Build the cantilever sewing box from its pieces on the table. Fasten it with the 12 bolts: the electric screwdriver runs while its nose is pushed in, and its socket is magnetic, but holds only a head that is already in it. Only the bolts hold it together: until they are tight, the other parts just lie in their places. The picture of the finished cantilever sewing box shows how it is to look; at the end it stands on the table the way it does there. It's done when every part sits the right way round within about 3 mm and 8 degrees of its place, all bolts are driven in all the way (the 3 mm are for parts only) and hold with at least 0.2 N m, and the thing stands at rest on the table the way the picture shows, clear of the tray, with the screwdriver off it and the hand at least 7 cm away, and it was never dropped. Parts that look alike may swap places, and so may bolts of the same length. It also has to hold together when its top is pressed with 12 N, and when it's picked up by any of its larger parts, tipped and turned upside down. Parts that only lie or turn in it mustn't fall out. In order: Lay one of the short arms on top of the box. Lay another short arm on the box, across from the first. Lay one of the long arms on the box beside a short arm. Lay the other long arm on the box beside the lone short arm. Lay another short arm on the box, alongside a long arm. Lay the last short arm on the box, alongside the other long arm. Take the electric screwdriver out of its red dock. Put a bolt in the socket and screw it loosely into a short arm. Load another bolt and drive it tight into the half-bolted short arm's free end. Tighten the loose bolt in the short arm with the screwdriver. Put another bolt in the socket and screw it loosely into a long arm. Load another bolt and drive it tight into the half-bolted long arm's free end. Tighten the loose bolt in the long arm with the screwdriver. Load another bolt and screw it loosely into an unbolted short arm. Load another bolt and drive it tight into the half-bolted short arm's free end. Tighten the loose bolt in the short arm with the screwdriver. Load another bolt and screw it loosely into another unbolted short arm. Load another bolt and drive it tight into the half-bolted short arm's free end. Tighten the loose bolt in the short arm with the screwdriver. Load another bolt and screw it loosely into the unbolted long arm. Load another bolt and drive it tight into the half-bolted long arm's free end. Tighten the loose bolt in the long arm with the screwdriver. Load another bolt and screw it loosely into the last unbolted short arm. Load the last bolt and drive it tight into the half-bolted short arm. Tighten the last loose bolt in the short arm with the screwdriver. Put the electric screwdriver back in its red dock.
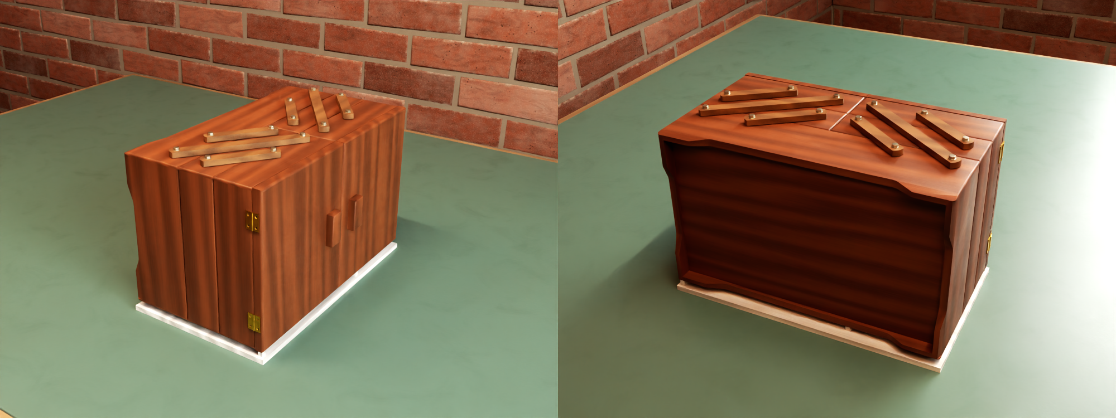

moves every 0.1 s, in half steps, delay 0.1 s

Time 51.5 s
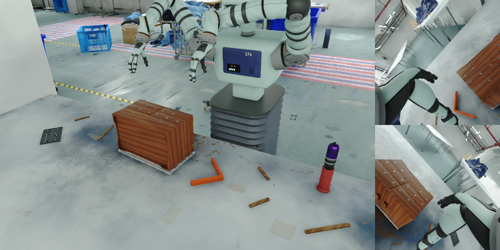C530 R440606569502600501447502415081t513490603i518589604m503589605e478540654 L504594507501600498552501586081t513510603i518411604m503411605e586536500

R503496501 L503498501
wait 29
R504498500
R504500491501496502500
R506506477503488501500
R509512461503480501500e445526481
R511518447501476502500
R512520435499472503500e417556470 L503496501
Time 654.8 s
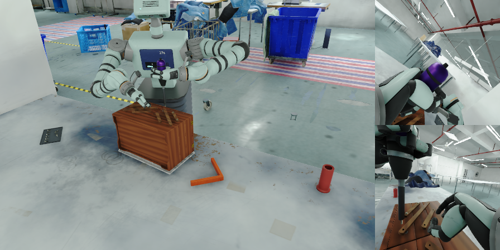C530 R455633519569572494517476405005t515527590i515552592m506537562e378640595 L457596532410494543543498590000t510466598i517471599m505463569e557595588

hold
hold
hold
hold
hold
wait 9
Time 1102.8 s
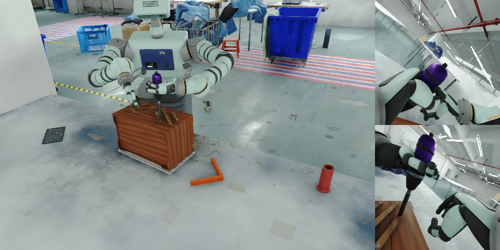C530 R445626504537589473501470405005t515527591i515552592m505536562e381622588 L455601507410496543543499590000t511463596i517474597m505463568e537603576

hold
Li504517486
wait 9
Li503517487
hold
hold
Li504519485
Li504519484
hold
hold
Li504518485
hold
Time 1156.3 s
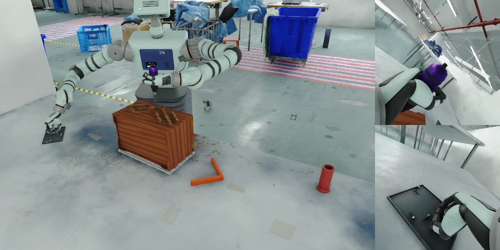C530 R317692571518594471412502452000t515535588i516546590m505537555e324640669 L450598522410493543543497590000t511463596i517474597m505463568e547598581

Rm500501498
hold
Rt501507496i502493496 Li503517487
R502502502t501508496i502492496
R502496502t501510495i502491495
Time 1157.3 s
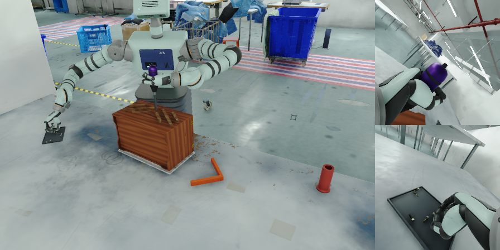C530 R317689571519594471412503452000t514535589i516546590m505538552e324639670 L450598522410493543543497590000t511463596i517474597m505463568e547598581

hold
Li504517486
hold
Rt503510494
hold
hold
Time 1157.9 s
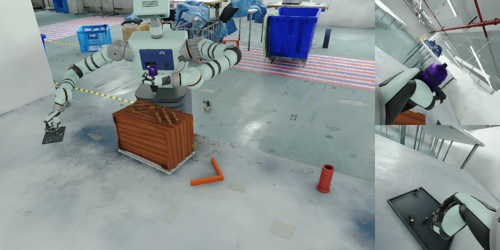C530 R317689571519594471412503452000t515535589i516546590m505538552e324639669 L449598522410493543543496590000t511463596i517474597m505463568e547598581

hold
hold
Li503517487
hold
hold
Li504519484
hold
hold
Li504518485
hold
Li504517486
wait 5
Li503517487
hold
hold
Li504519484
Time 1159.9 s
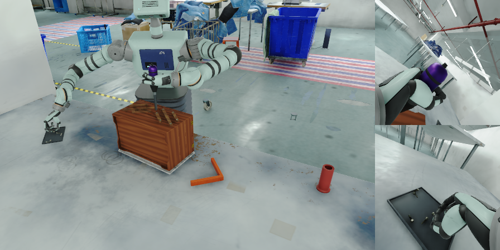C530 R317689571519594471412503452000t515535589i516546590m505538552e324639669 L449598522410493543543496590000t511463596i517474597m505463568e547598581

hold
hold
Li504518485
hold
Li504517486
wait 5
Li503517487
hold
Ri502491495
Li504519484
hold
R504494502498498500500
R508492502 Li504518485
R512488503498496496500
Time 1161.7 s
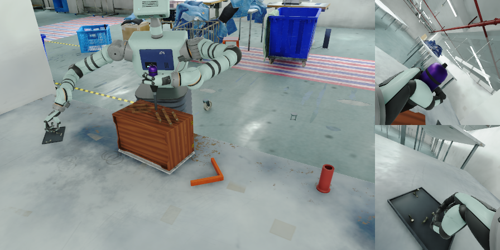C530 R318689571519594470413502451000t515535590i516546590m505538552e324639670 L449598522410493543543496590000t511463596i517474597m505463568e547598581

R516484503498494494500 Li504517486
R518482503496492494500
R520482503496492494500
R520482503496492494500e494486502
R520482503496492494500
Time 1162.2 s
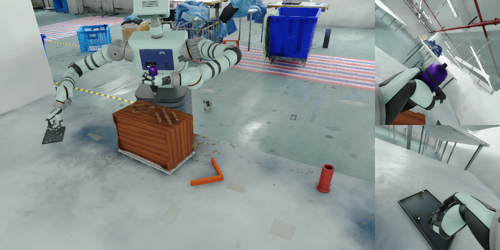C530 R322685571525592469416505446000t516535590i516546590m505538552e322636672 L449598522410493543543496590000t511463596i517474597m505463568e547598581

R520482503496492494500
R520482503496492494500t502511493 Li503517487
R518480503496492494500
R518482503496492494500
R518482503496492494500 Li504519485
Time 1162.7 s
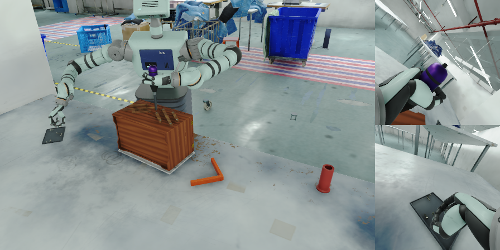C530 R328681571533589468421507439000t516535590i516546590m505538552e321633674 L449598522410493543543496590000t511463596i517473598m505463568e547598581

R518482503496492494500 Li504519484
R520480503496492492500
R520480503496492492500
R520482503496492494500 Li504518485
R520482503496492494500
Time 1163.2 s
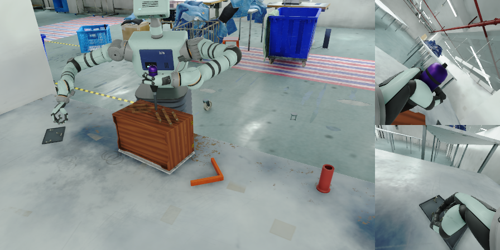C530 R333677571541585467426509433000t516535590i516546590m505538552e321630676 L449598522410493543543496590000t511463596i517474597m505463568e547598581

R520482503496494494500 Li504517486
R520482503496492494500
R520480503496492494500
R520480503496492494500
R520482503496492494500
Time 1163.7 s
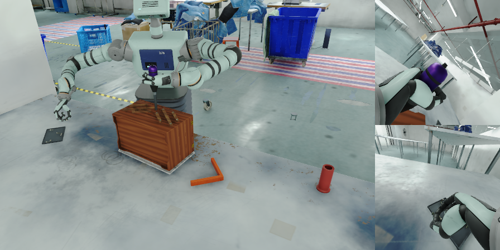C530 R339673571547582467432510428000t516535590i516546590m505538552e320628677 L449598522410493543543496590000t511463596i517474597m505463568e547598581

R520482503496492492500
R518482503496492494500
R518482503496492494500 Li503517487
R518484503496492494500
R518484503496492494500
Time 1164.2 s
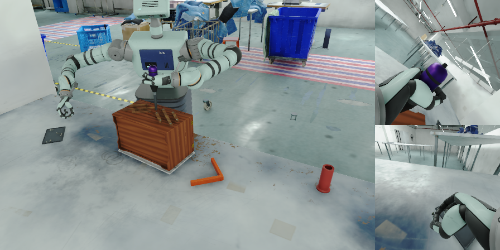C530 R344668571555577468438511422000t516535590i516546590m505538552e320627678 L449598522410493543543496590000t511463596i517473598m505463568e547598581

R518482503496492494500 Li504519484
R520482503496494494500
R520482503496494494500
R518482503496492494500 Li504518485
R518484501498492494500
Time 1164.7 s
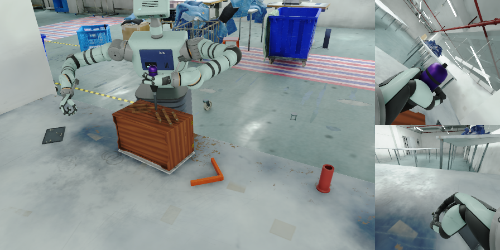C530 R349664572561573469444511418000t516535590i516546590m505538552e320625678 L449598522410493543543496590000t511463596i517474597m505463568e547598581

R518484501496492494500 Li504517486
R518482503496492494500
R518482503496494494500
R520482503496494494500
R518482503496492494500
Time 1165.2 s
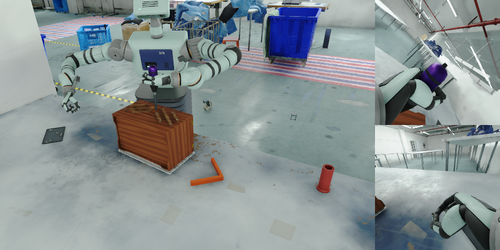C530 R354661572567568470450511414000t516535590i516546590m505538552e320625678 L449598522410493543543496590000t511463596i517474597m505463568e547598581

R518482503496492494500
R518484503496494494500 Li503517487
R518484503498494494500
R516484503498492494500
R516484503496492494500 Li504519484
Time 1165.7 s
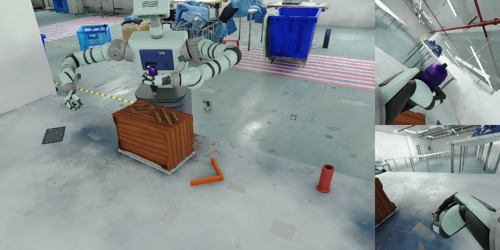C530 R359657572572564473457511410000t516535590i516546590m505538552e320624677 L449598522410493543543496590000t511463596i517473598m505463568e547598581

R518484503496494496500
R518484503496494496500
R516484503496492494500 Li504518485
R518482503496492494500
R520482503496494494500 L500496504i504517486
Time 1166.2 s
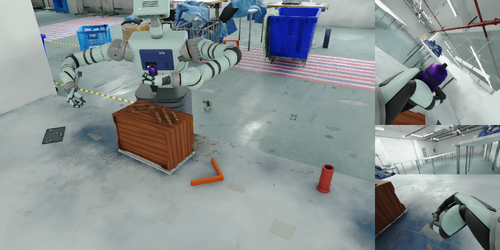C530 R364653572577559476464509407000t516535590i516546590m505538552e320625677 L450598522410493543543496590000t511463596i517474597m505463568e547598581

R520482503496494494500 L499492510498504502500
R518484501496492494500 L495488520496508504500
R518484501496492494500 L488482535496516506500
R518482503496492494500 L483478547497522510500
R518484503498492494500 L481474553495526512500
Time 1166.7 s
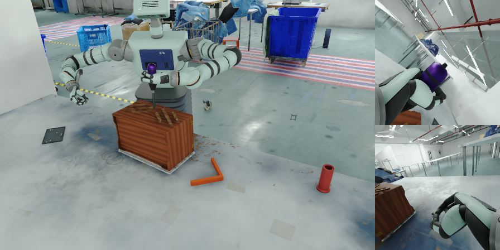C530 R369649572581554479471507405000t516535590i516546590m505538552e320627675 L447596528415490551551500586000t511463596i517474597m505463568e546599580

R518484503496494494500 L481474555495528514500i503517487
R518484503496494494500 L479476555495530514500
R518482505496492494500 L479474555493530514500
R518482503496492494500 L479476551493530514500i504519485
R520484501496492494500 L479476549495528514500i504519484
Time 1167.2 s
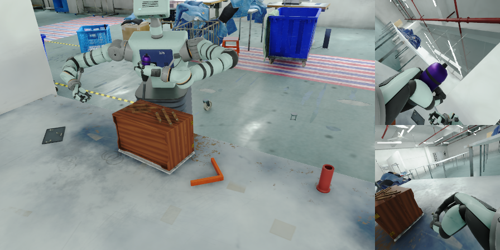C530 R374645572586549483478506403000t516535590i516546590m505538552e321630674 L442589543433483572571513569000t511463596i517473598m505463568e540602577

R520484501496492494500 L477478547495528514500
R518480501496492494500 L477482547495530514500
R520480501496492494500 L479482547495530514500i504518485
R522482503496492494500 L480482545493528514500i504517486
R522482503496492494500 L478484545493528514500
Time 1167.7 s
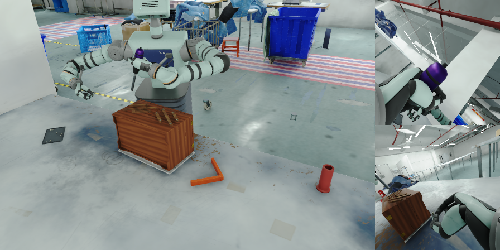C530 R379641572589544488486503401000t516535590i516546590m505538552e321633670 L435584556458479588584526547000t511463596i517474597m505463568e530605573

R522484503496492494500 L478486543495528514500
R522482503496492494500 L478488541495528514500
R520480503496492492500 L478490539495528514500
R520480503496492492500 L476492537495528514500
R522480503496492494500 L472492536495528514500
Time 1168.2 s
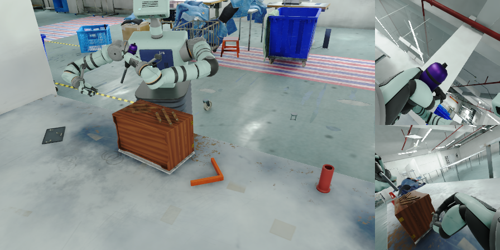C530 R385636572592538494493500400000t516535590i516546590m505538552e322637667 L430582567486479597589540521000t511463596i517474597m505463568e514608571

R524480503496492494500 L470496536493528514500i503517487
R524480503496492492500 L470502534493528514500
R524480503494492492500 L471508528495526512500
R524480503494492494500t501511492 L475514521497522512500i504519484
R522482503496490494500 L481520515497516510500
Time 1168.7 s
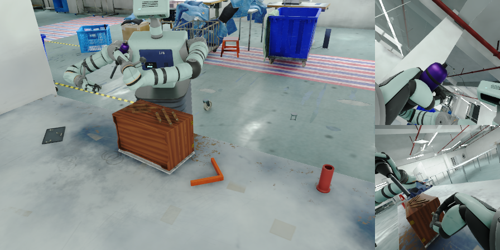C530 R391632573595531499501495400000t516535590i516546590m505538552e324640663 L422584575514484598585552496000t511463596i517473598m505463568e493610572

R522482503496492494500 L486520509496510506500
R518484503496494494500 L494514504i504518485
R512490503 L498508504498502500500
Li504517486
L502498504498500502500
